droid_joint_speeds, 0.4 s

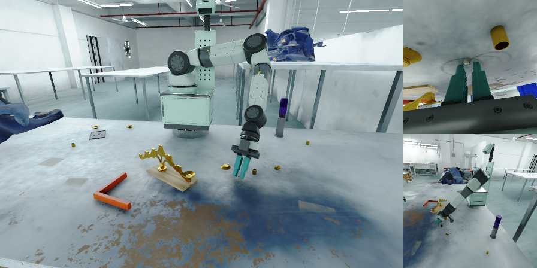R joints -81 77 -41 100 7 8 84, 431 272 21, 58 -24 -78, 38 93 0, 14. Camera 1032 231 401, -92 -14 -36, -15 99 0

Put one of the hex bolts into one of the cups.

[0.00, 0.01, 0.00, -0.01, 0.01, 0.00, 0.00, 0.85]
